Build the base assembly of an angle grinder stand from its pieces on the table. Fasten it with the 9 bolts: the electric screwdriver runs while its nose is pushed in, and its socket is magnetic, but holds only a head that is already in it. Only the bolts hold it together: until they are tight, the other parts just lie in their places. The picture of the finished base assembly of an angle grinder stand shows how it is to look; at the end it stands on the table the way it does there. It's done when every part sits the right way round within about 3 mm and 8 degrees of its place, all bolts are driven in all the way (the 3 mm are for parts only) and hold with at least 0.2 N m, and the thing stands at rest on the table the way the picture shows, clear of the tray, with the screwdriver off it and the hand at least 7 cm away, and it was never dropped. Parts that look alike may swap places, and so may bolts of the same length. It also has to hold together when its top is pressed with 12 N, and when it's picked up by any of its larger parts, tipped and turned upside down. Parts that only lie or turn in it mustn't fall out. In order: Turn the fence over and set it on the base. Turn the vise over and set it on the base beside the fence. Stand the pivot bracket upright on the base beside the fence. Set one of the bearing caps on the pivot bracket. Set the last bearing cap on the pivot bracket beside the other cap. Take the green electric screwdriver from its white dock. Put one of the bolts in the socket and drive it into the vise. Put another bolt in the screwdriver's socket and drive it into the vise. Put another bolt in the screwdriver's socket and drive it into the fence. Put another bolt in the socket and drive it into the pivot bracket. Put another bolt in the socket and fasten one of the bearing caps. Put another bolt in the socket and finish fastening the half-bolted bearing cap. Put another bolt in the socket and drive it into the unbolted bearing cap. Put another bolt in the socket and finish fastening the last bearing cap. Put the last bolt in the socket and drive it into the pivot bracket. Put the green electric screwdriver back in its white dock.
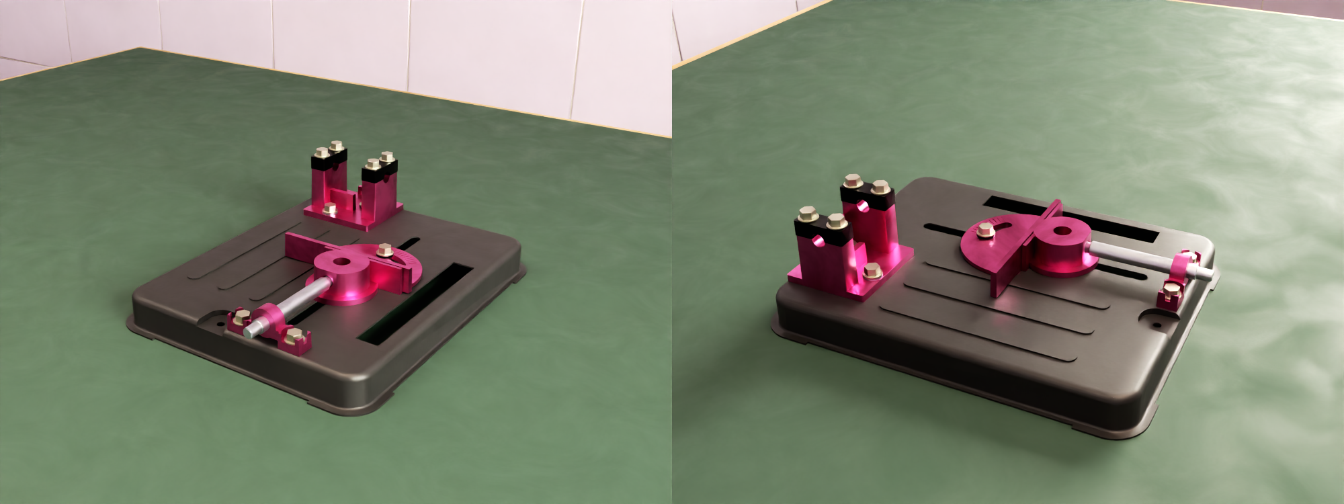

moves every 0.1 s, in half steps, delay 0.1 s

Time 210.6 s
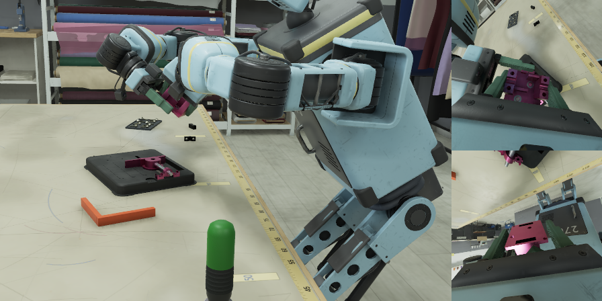C516 R471573586576560476525507597077e468542667 L472570590474562574576560476070e517540479

R463460531503500505500
R473456545507502509500
R488460567512506518500
R497466591515508522500
R504476600516508527500e524456596 L498496498
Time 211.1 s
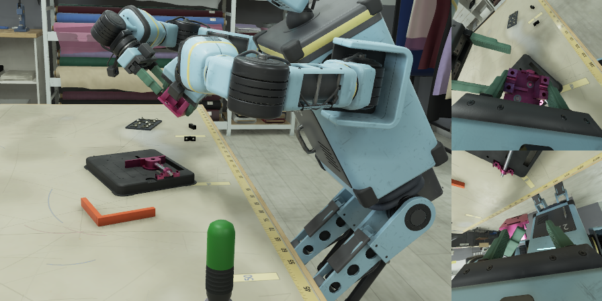C516 R464562598569569478527503596078e469535671 L472570591475561575575561476070e516540479

R501486603518508529500 L490498503501496496500e495490505
R499494603518510529500 L474498514501490490500
R499498605518510529500 L458500528502482484500
R501506607518510529500 L439506542503474478500
R502508609516512531500 L424510550506468475500
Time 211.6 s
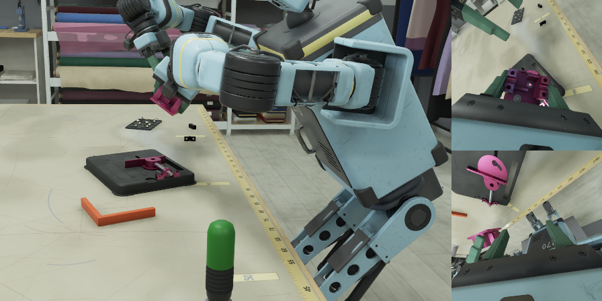C516 R465560627546588486536496593077e477525697 L465570595473563573583553485070e513538483

R504514610516512531500e562496590 L416522552506466473500
R504520610516512531500 L414532550506464473500e451502574
R505524606514512530500 L418538547506464473500
R506526602512510530500e570520577 L423542545508466475500
R503530591512510526500 L429554544507468477500
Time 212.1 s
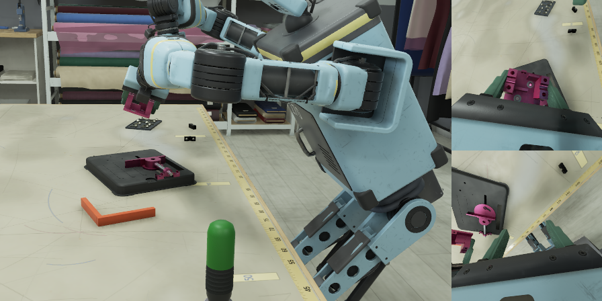C516 R466565656517598495548497588077e494527721 L442578608468567567594529516070e499539502

R501534575511510522500 L433564541507468479500
R499530552508506515500 L434574539507468479500
R495518532505504511500 L432572539507470479500
R496508514 L441572534507474483500
R499502504 L451570529504476486500
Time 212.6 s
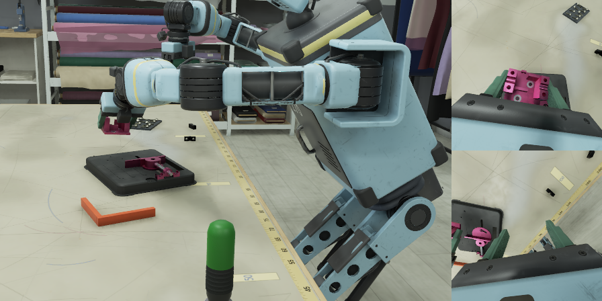C516 R465572672501600501554499584077e507533734 L424596619464570562590507543070e491548523

L467562521503482490500
L482552514503490494500
L493536505
L498520502
L500508502
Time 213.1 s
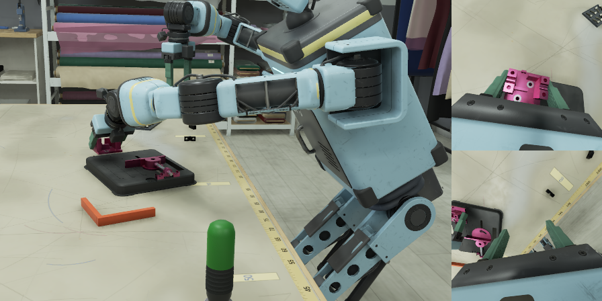C516 R465572672501600501554499584077e507533734 L417609624462571560585500553070e490558535

hold
hold
hold
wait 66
L502502498500498500500
L502510498
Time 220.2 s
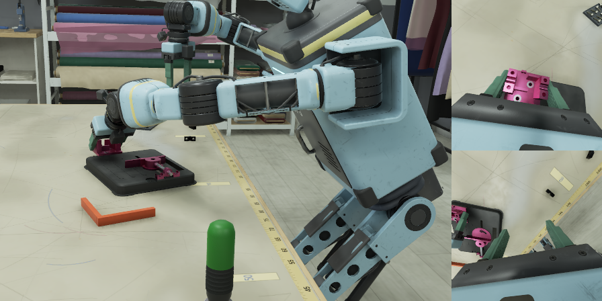C516 R465572672501600501554499584077e507533734 L417610624462571560585501553070e490558536

L502514498500498498500
L504518499500498498500
L502514498
L500512500
hold
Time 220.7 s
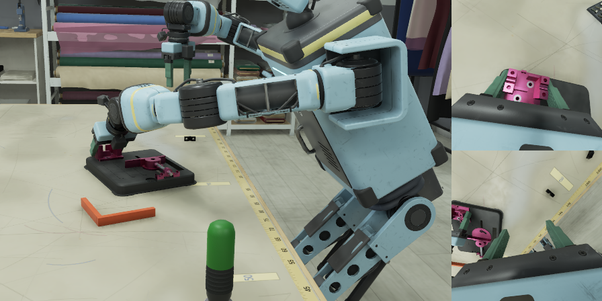C516 R465572672501600501554499584077e507533734 L418614623462571559584500555070e491560535

L500504500
hold
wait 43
L498502500500500500514
L498502500500500500511
hold
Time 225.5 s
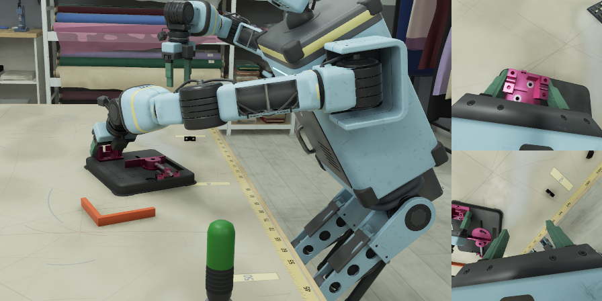C516 R465572672501600501554499584077e507533734 L418615623462571559584500555078e491560536

hold
hold
L505496497
L507490493
L510480485
L513470480
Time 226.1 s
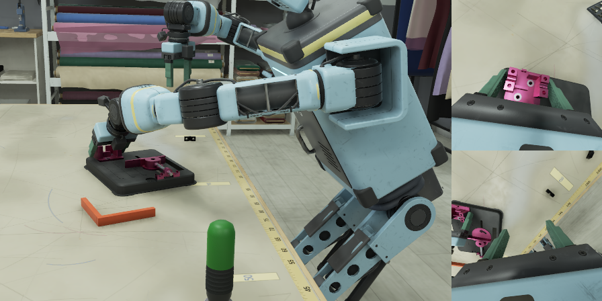C516 R465572672501600501554499584077e507533734 L418614623462571559584500555081e491560534

L511454477
L511438479
L506428487
L501426494
L498440498
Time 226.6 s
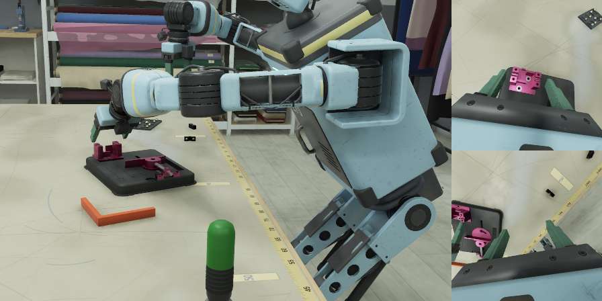C516 R465572672501600501554499584077e507533734 L421600618461571559584500555081e491551526

L500458500
L502478502
hold
hold
hold
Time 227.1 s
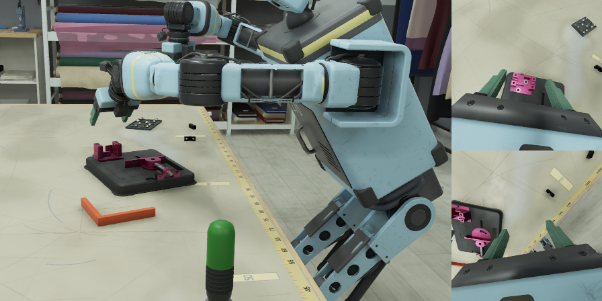C516 R465572672501600501554499584077e507533734 L421590618462571559584500554081e491546525

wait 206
R500502502500498500503 L503498496
R499508510503494496500 L509498483496504501500
R499516522506488489493 L519496466490508503500e507478469
R496526540509480481500e500508500 L534492446483514506500
R496534556510474475496 L546488430479518507500
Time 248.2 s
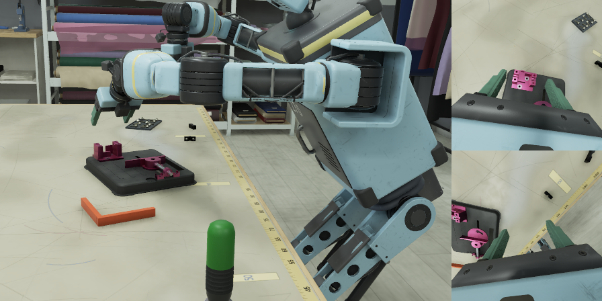C516 R465574674504600503550495587073e507534734 L423590614463572558585503552081e491544521

R495536564510470471500 L552484419477522507500
R492544568511468469496 L557484413475526506500e532464430
R492548568511466467500e485510494 L560492410473528504500
R492548568509466467496 L560492408475528504500
R494552568507468465500 L560494406475528503500
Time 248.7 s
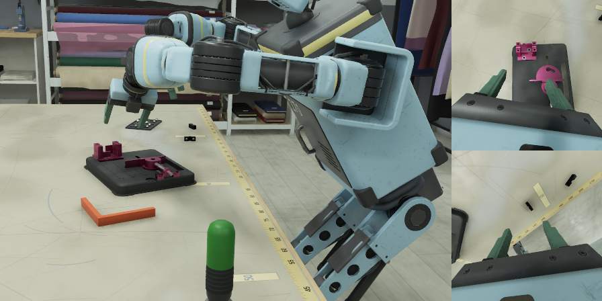C516 R463584691528594516519478596065e505536733 L438586593468582548593518531081e499535502

R490546567505468464496e476508484 L558482403475528503500
R489544565503468462500e469498477 L558480403475530503500
R488544567501470462500e466494473 L561482402476530501500
R488548569499472462500e462498468 L560486404476530499500e555492443
R488548571498472459500 L558488407476532499500
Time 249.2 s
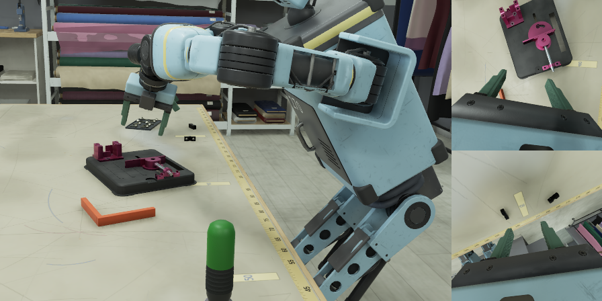C516 R461597710553579531482474595057e498538728 L454582567477590536597525500081e513529484

R488542571498474459500e455516459 L554486407478532499500
R490538569496476459503 L552480406478532499500
R495536564496480461500e460526458 L554486405478532497500
R504536559495482467495 L556486407479532495500e562496462
R511530550497486475500 L560484408480532495500
